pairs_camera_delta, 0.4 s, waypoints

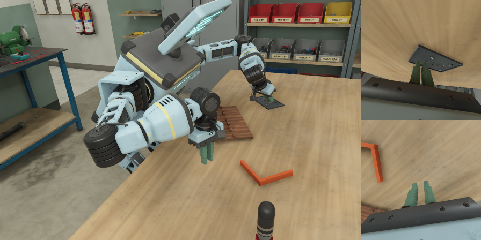R 88 127 957, 7 88 47, -77 35 -53, 17. L 451 -104 1466, 56 51 66, -56 -35 75, 6. Base. Camera 674, -7 -88 -47

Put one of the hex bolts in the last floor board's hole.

R: position x=+0 y=+0 z=+0 rotation rx=+0.0 ry=+0.1 rz=+0.0 | L: position x=-44 y=+13 z=-83 rotation rx=-10.0 ry=-2.0 rz=+22.5 grip=-6 | base forward=+0 left=+0 turn_left=+0.0
